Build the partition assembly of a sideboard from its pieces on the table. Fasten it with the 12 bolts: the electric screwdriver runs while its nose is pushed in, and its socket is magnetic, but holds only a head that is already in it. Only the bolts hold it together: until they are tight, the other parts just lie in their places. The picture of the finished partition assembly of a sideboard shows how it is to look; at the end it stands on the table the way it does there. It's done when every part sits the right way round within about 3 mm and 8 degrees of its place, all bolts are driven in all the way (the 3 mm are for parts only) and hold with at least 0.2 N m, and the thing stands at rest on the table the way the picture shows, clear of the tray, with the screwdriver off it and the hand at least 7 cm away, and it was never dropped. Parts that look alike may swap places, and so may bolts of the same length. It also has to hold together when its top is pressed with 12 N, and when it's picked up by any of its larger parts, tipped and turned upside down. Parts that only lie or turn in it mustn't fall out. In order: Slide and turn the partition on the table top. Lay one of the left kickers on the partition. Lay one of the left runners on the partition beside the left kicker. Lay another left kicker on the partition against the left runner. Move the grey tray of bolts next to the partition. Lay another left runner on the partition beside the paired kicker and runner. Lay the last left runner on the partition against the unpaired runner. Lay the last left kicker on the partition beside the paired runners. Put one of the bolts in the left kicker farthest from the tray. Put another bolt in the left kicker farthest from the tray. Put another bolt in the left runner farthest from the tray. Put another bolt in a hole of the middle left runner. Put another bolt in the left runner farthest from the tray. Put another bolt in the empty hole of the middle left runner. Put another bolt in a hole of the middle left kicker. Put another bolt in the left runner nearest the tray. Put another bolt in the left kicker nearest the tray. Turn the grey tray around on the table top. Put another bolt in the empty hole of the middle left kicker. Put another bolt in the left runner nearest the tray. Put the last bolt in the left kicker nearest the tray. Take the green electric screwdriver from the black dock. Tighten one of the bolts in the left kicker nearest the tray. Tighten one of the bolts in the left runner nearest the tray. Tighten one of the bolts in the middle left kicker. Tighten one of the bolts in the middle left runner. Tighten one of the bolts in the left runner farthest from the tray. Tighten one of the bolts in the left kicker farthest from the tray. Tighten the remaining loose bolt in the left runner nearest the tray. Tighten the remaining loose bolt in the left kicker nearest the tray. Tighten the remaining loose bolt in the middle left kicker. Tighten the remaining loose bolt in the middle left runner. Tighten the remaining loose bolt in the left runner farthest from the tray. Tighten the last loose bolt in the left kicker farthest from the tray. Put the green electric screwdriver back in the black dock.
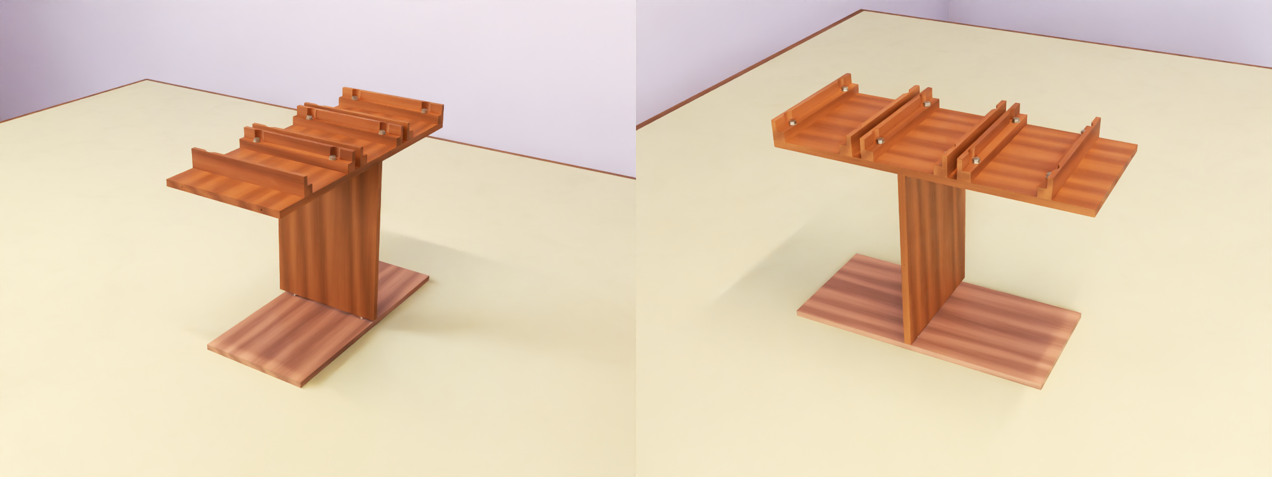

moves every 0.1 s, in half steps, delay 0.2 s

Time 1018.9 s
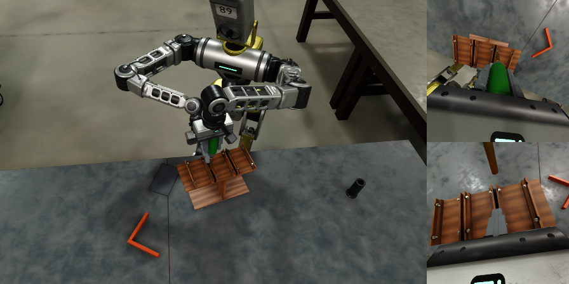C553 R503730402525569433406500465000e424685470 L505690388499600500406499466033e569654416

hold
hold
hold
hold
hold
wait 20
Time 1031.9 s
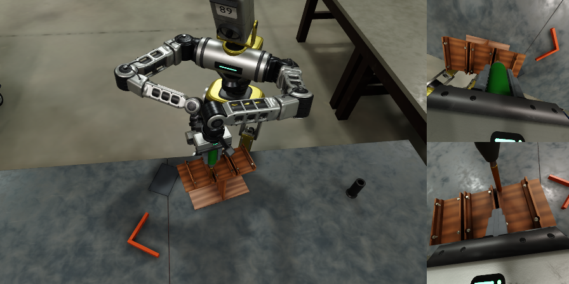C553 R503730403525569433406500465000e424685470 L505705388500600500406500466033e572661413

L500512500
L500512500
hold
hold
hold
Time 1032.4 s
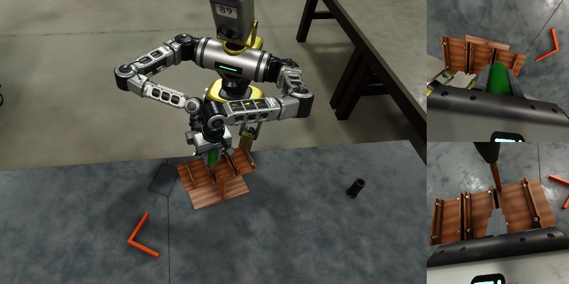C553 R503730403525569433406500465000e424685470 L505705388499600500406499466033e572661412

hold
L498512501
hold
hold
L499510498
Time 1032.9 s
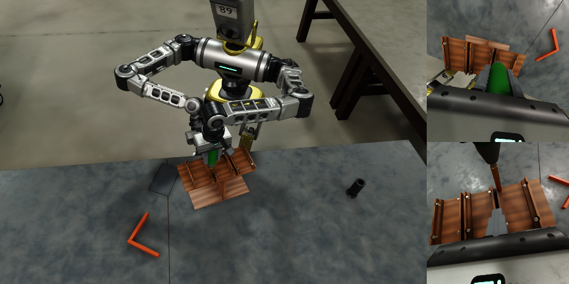C553 R503730403525569433406500465000e424685470 L505705388499600499406499466033e572661412

hold
hold
hold
L499512498
hold
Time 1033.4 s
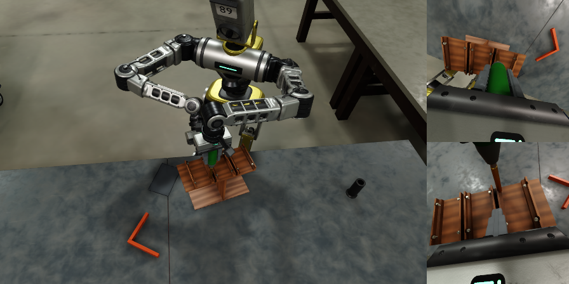C553 R503730403525569433406500465000e424685470 L505705388499600500406499466033e572661412

hold
hold
L499512498
hold
hold
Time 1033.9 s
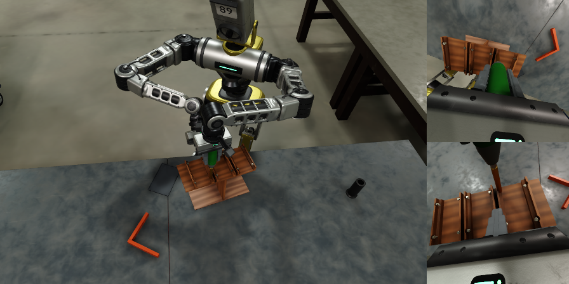C553 R503730403525569433406500465000e424685470 L505706388499600500406499466033e572661412

hold
hold
hold
hold
L499512498
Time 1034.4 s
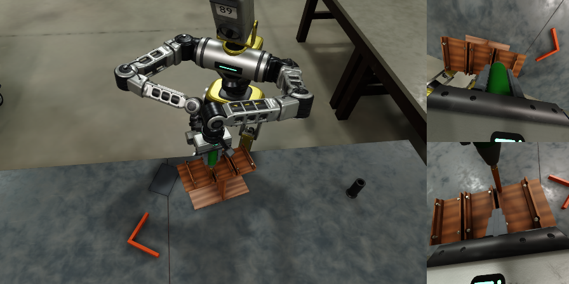C553 R503730403525569433406500465000e424685470 L505706388499600500406499466033e572661412

hold
L497512499
hold
L499512498
hold
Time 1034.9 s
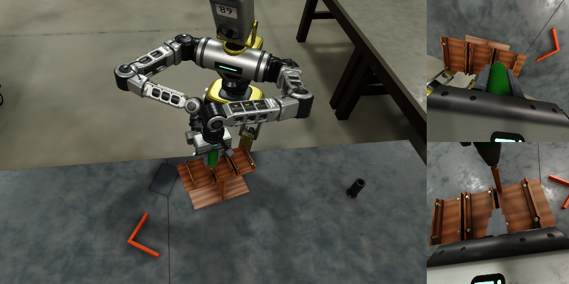C553 R503730403525569433406499465000e424685470 L505706388500600500406500466033e572662412

L500512500
hold
L502512499
L501512497
hold
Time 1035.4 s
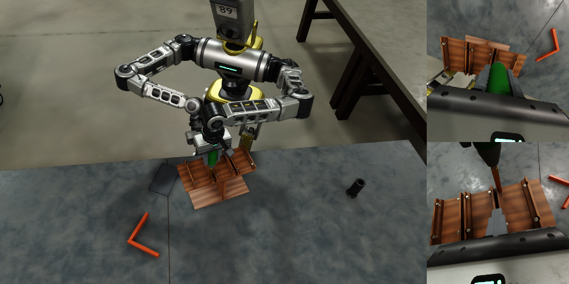C553 R503730403525569433406500465000e424685470 L505706388499600499406499466033e572662412

hold
hold
hold
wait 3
L499506498
L499496498
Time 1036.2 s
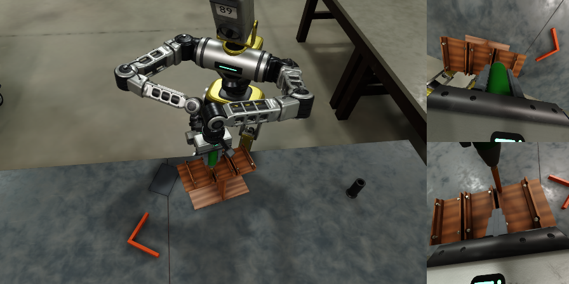C553 R503730403525569433406500465000e424685470 L505706388499600500406499466033e572662412

L500480500
L501462502
L509448505
L518456505
L524472504
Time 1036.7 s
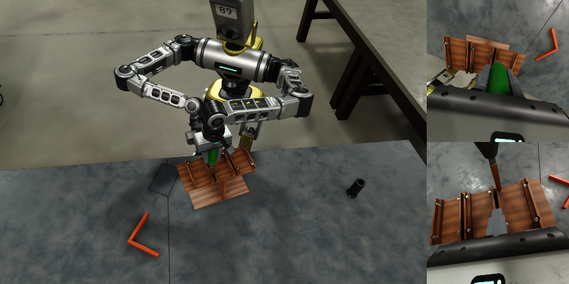C553 R503730403525570433406500465000e424685470 L505702388499600500406499466033e572660413

L526488508
L520496506
hold
hold
hold
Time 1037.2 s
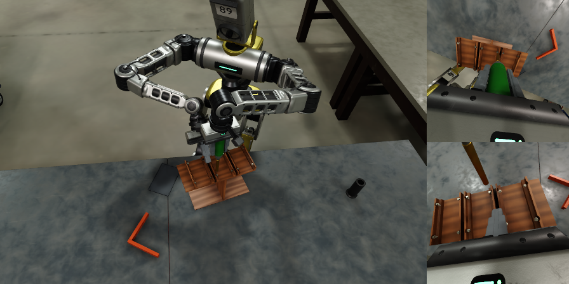C553 R503730403525570433406500465000e424685470 L511695390499600500406499466033e577657414

hold
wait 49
L500504500
L500510500
L499518498
L498526496
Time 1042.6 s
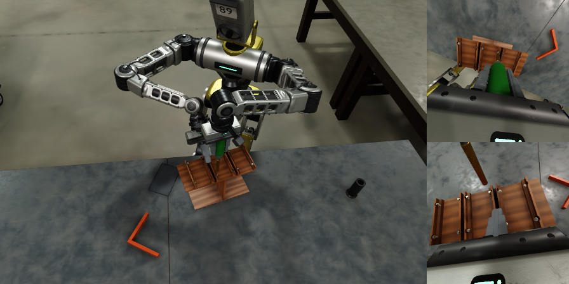C553 R503730403525570433406500465000e424685470 L511695390499600500406499466033e577657414

L498528496
L498522496
L501514497
L502510499
L500508500
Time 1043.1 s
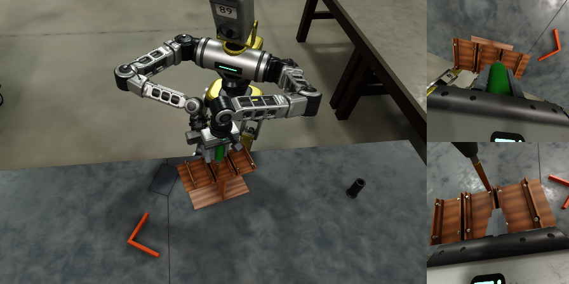C553 R503730403525570433406500465000e424685470 L511702390499600500406499466033e578660413

L499508498
L499508498
hold
L497508499
L498508501
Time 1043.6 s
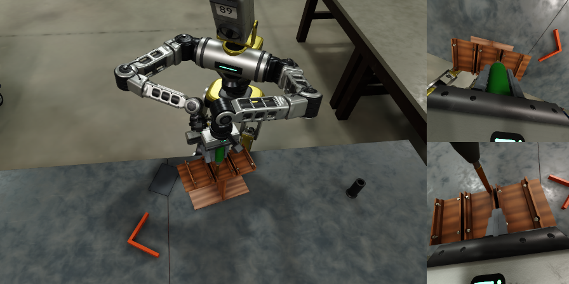C553 R503730403525569433406500465000e424685470 L511703390499600500406499466033e578660412

hold
hold
hold
L499508498
hold
L499510498
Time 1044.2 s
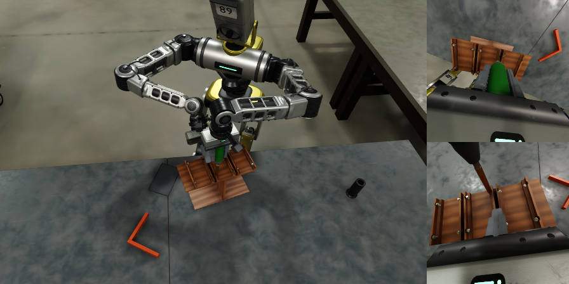C553 R503730403525569433406500465000e424685470 L511703390499600500406499466033e578660412

hold
hold
hold
hold
L501508497
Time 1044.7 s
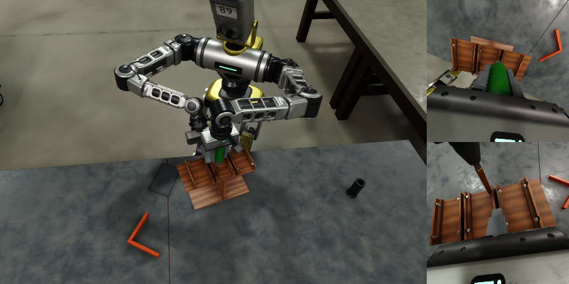C553 R503730403525569433406500465000e424685470 L511704390499600500406499466033e578661412

hold
L499510498
hold
hold
hold
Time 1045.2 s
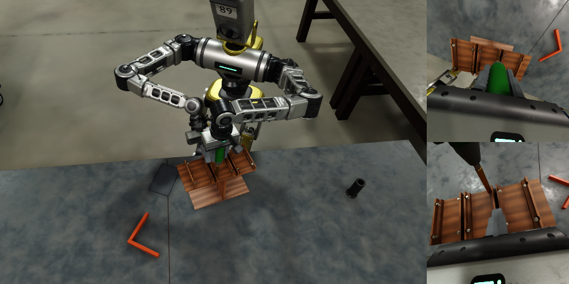C553 R503730403525569433406500465000e424685470 L511704390499600500406499466033e579661412

L499510498
hold
hold
L499508498
hold
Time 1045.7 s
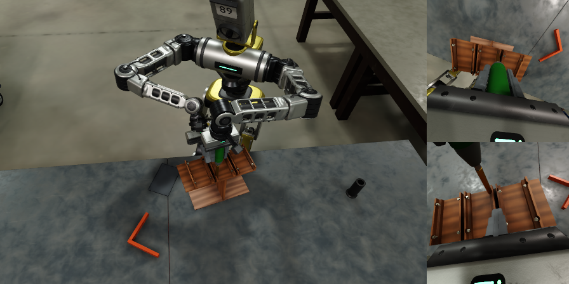C553 R503730403525569433406500465000e424685470 L511704390499600500406499466033e579661412

hold
hold
hold
hold
hold
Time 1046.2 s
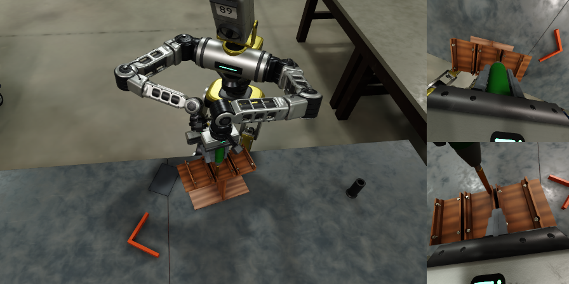C553 R503730403525569433406500465000e424685470 L511705390499600500406499466033e579661412

hold
hold
hold
hold
hold
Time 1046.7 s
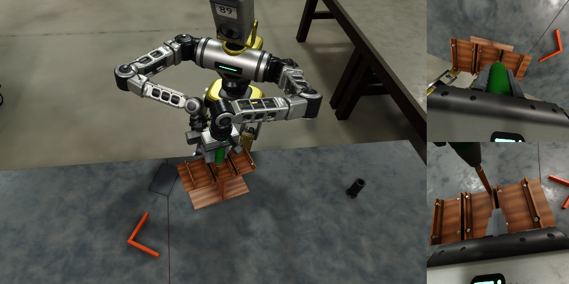C553 R503730403525569433406500465000e424685470 L511705390499600500406499466033e578661412

hold
hold
hold
hold
hold
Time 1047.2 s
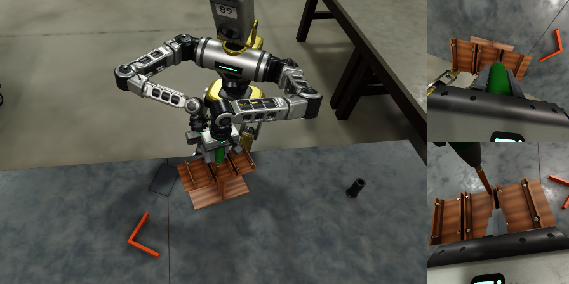C553 R503730403525569433406500465000e424685470 L511705390499600500406499466033e578661412

hold
hold
hold
hold
hold
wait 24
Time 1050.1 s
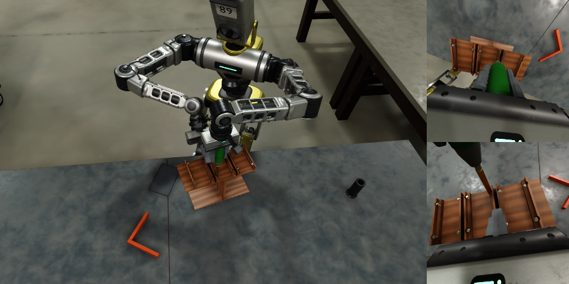C553 R503730403525569433406500465000e424685470 L511705390499600500406499466033e578661412

hold
hold
hold
hold
hold
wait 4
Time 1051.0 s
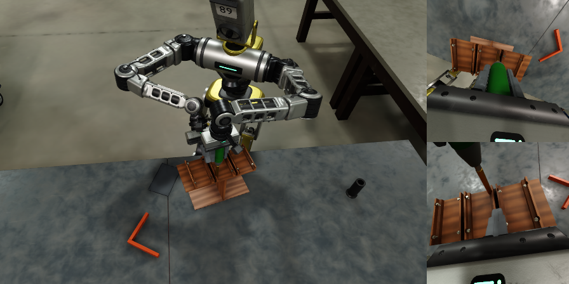C553 R503730403525569433406500465000e424685470 L511705390499600500406499466033e578661412

L499508498
L499510498
hold
L499510498
L498510496
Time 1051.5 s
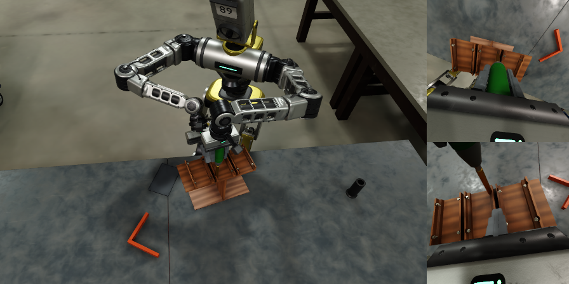C553 R503730403525569433406500465000e424685470 L511705390499600500406499466033e578661412

hold
hold
L499510498
hold
L499512498
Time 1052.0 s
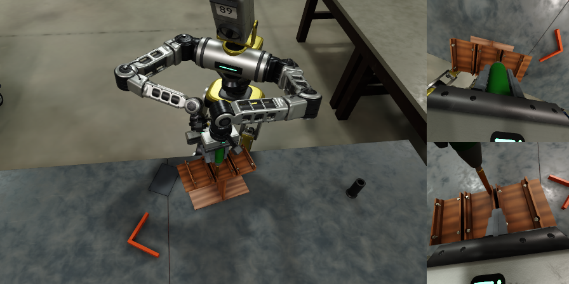C553 R503730403525569433406500465000e424685470 L511705390500600500406500466033e578661412

hold
hold
L499512498
hold
hold
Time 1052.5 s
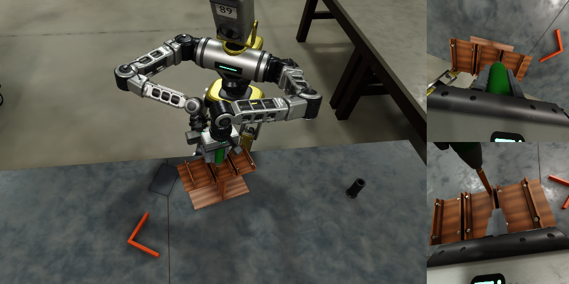C553 R503730403525569432406500465000e424685470 L511705390500600500406500466033e578661412

hold
hold
hold
hold
hold
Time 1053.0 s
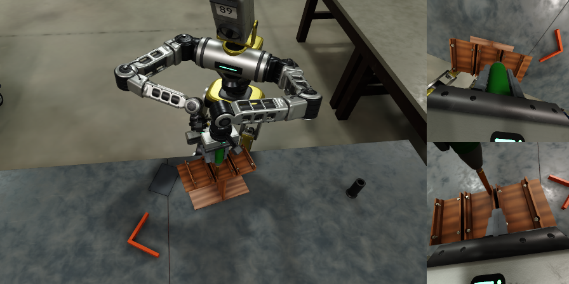C553 R503730403525569432406500465000e424685470 L511706390500600500406500466033e578662412

L497510499
hold
L499510498
hold
hold
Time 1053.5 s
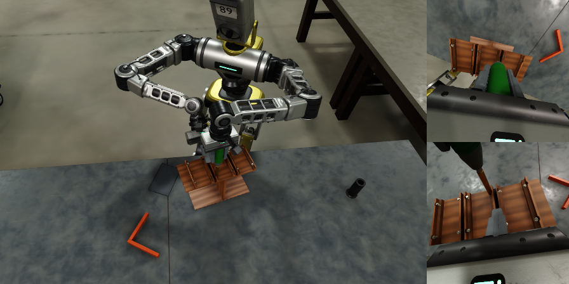C553 R503730403525569433406500465000e424685470 L511706390500600500406500466033e578662412

L500510500
L500512500
hold
hold
hold
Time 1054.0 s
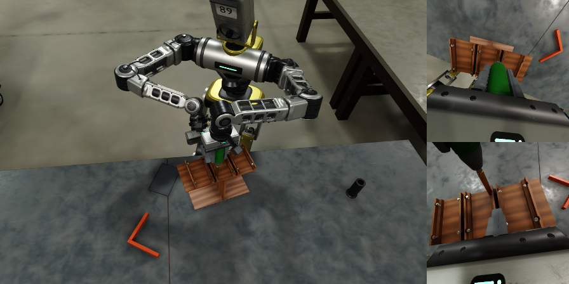C553 R503730403525569433406500465000e424685470 L511706390499600500406499466033e579662412

hold
hold
hold
L499512498
hold
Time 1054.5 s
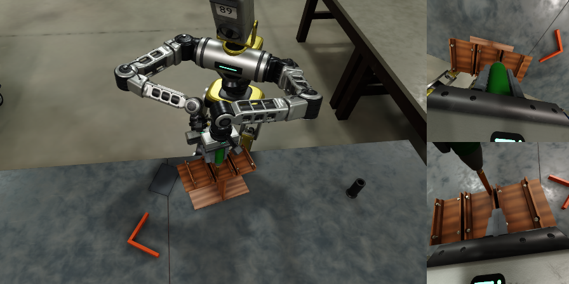C553 R503730403525569432406500465000e424685470 L511706390499600500406499466033e579662412

hold
hold
hold
hold
hold
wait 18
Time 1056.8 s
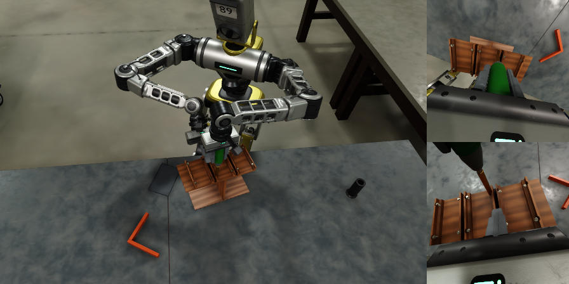C553 R503730403525569432406500465000e424685470 L511706390499600500406499466033e579662412

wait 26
L499508498
L499500498
L500490500
L500472500
L504452503
R497510499 L514450507
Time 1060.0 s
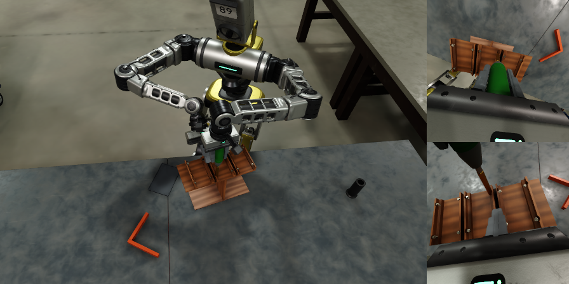C553 R503730403525569433406500465000e424685470 L511705390499600500406499466033e579661412

R499506498 L527462510
R499496498 L547478516
R501484497 L558492519
R510478502500498500500 L550498517
R522480510500492500500 L532500512
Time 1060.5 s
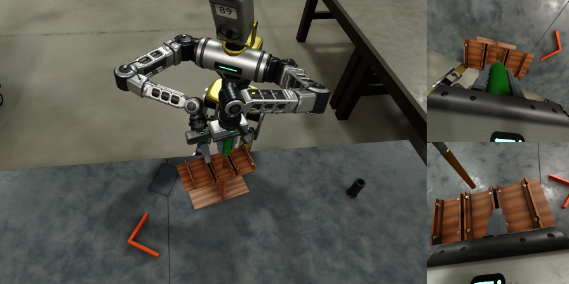C553 R503729402525570434406500465000e424684470 L518695393499600500406499466033e584657414

R543488515500484500500 L514500507
R560496520500476500500
R567502526500474500500
R563504526500474500500e524496480
R549510519500480500500
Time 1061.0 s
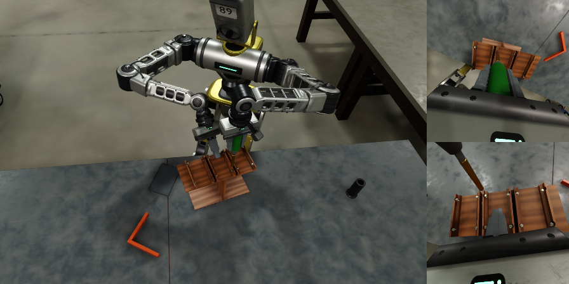C553 R513726406534571438412500452000e427682467 L525695395499600500406499466033e592658415

R532518512500490500500
R516520506
R505516502
R501514502
R500512500
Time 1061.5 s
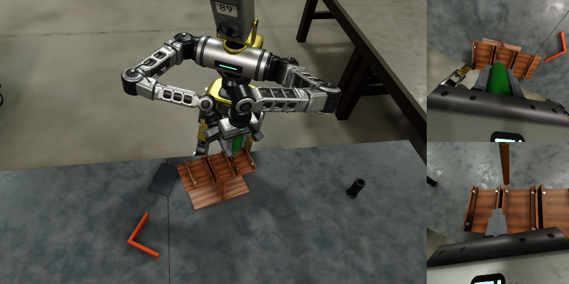C553 R523729410541571442418500442000e432684463 L524695395499600500406500466033e592657414

R498512501
R499512503
hold
hold
hold
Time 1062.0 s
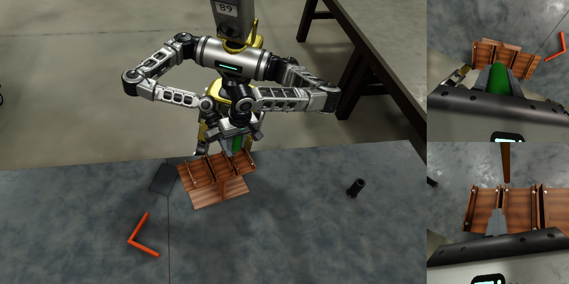C553 R523730410541570441418499442000e432685463 L524695395499600500406499466033e592657414

hold
hold
hold
hold
hold
